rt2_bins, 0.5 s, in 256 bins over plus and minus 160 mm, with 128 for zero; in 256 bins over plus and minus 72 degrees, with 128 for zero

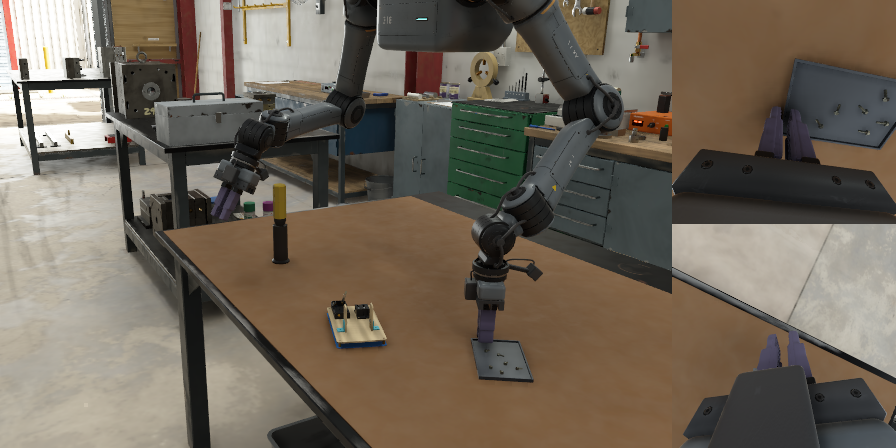R 474 -199 171, 49 5 -87, 56 -78 27, 14. L 128 369 18, 0 0 -100, 58 82 0, 11. Base. Camera 944 1218 594, -47 -84 -29, -87 49 1

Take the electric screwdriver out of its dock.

0 128 128 128 128 128 128 217 128 128 150 128 128 128 226 128 128 128
